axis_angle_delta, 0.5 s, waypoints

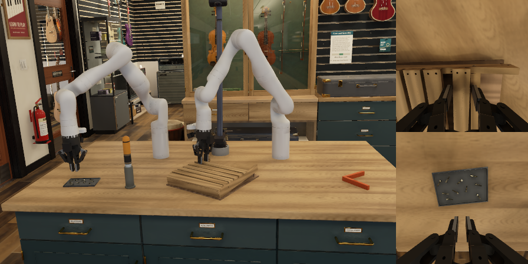R 521 -612 105, 0 1 -100, 0 100 1, 14. L 313 -56 77, 0 -5 -100, -85 53 -3, 39. Camera 2002 176 633, -96 -14 -24, -14 99 -4

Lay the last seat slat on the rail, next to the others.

left position: -1.0 -0.8 0.4; rotation: -0.51 -0.82 0.25 11.9
